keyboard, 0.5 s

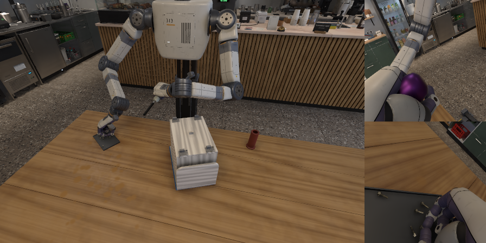R -430 714 766, 0 100 -9, -98 -1 -18, 0, tips 18 41 105, 19 54 107, 6 44 67, -10 41 60, -22 41 54. L -100 479 812, -13 87 47, 83 36 -44, 0, tips 36 -65 102, 20 -35 73, 5 -34 71, -10 -31 64, -21 -31 62. Base. Camera 712, 0 62 79, 100 0 0

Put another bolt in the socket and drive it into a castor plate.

R> a1 r12 thumb 1 1 0 index 1 -2 -1 middle 0 0 1 ring 0 0 1 little 1 -1 1
